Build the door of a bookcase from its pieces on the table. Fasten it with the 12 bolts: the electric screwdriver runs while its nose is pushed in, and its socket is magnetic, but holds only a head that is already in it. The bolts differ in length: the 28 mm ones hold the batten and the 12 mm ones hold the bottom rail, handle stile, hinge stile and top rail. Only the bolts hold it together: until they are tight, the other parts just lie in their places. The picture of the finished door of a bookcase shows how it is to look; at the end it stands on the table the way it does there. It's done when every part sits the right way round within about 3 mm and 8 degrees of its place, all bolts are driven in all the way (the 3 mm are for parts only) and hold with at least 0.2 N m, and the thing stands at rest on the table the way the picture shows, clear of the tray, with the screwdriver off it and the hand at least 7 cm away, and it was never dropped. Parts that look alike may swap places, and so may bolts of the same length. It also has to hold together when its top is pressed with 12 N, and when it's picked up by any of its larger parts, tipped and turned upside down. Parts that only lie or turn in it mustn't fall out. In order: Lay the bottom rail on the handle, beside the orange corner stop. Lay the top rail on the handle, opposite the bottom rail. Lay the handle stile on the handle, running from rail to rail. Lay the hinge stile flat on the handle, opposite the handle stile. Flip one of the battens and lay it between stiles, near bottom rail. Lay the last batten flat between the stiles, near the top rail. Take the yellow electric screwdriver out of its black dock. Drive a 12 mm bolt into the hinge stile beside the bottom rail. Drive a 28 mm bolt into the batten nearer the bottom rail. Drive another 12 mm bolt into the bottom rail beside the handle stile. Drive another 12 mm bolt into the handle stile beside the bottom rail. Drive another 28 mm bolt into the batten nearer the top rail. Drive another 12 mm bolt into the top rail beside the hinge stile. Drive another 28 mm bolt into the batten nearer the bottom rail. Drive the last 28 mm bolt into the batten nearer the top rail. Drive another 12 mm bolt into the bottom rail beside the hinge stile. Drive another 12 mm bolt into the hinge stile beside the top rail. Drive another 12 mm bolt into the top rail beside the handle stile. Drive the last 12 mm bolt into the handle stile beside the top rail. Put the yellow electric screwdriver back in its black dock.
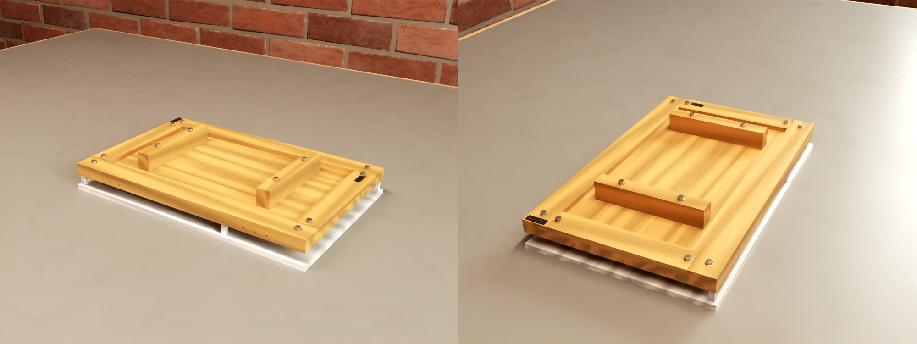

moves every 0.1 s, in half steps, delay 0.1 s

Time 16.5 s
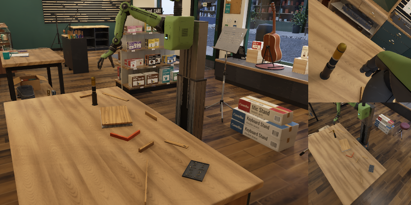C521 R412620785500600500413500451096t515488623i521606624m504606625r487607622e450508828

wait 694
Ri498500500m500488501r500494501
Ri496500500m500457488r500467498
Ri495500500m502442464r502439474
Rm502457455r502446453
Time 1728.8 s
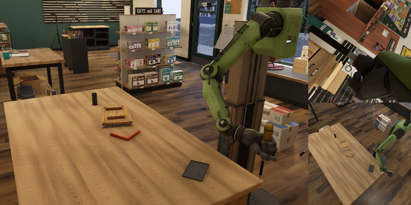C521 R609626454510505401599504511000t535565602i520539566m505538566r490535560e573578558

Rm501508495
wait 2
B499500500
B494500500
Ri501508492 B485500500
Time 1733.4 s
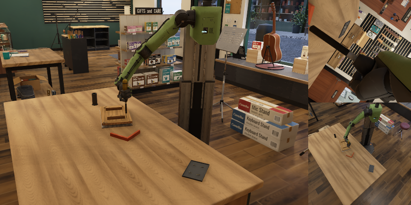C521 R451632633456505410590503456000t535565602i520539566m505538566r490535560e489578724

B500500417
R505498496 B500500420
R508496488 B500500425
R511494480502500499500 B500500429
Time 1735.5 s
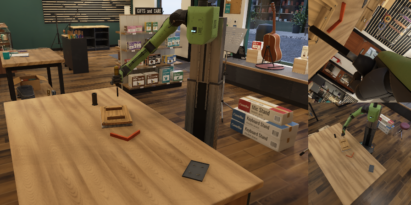C521 R428626699419505442559504419000t535565602i520539566m505538566r490536560e501578782

hold
hold
R501508502500502500500
R499526503500508500500
R499542503498512501500
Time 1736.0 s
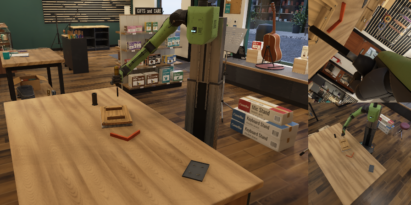C521 R428626699419505442558504419000t535565602i520539566m505538566r490536560e501579782

R503546501497514499500i501508492
R504536500499510498500
R502518499
hold
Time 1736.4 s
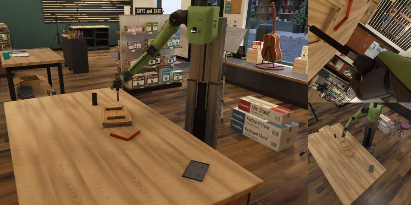C521 R428635700414504449551503414000t535565602i520539566m505538566r490536560e505585776

hold
hold
hold
hold
hold
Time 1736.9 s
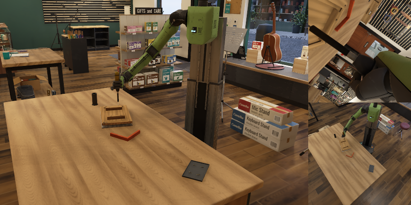C521 R428636700414504450550503414000t535565602i520539566m505538566r490536560e506586776

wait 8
Rr500508494
hold
hold
hold
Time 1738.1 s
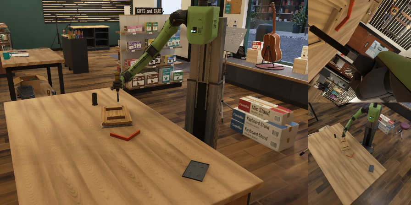C521 R428636700414504450550503414000t535565602i520539566m506538566r491536560e506586776

hold
hold
Rr499508494
hold
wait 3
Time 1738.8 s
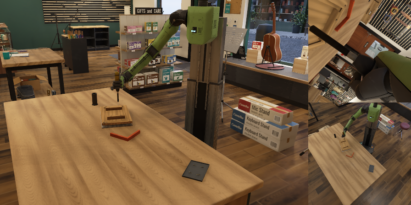C521 R428636700414504450550503414000t535565602i520539566m506538566r491536560e506586776

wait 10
Rr499508494
hold
hold
hold
hold
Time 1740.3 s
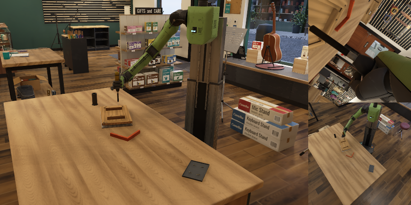C521 R428636700414504450550503414000t535565602i520539566m506538566r490536560e506586776

hold
hold
hold
hold
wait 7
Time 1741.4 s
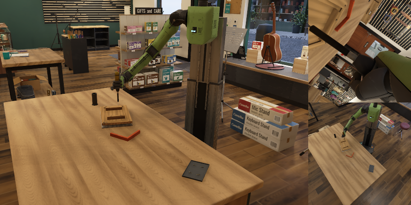C521 R428636700414504450550503414000t535565602i520539566m506538566r490536560e506586776

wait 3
Rr498508495
hold
hold
Rr499508494
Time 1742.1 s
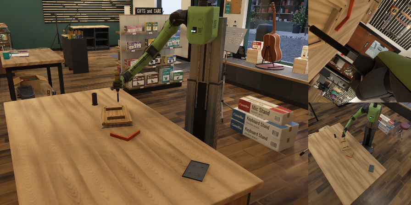C521 R428636700414504450550503414000t535565602i520539566m505538566r490536560e506586776

hold
Ri500508491r500508494
hold
hold
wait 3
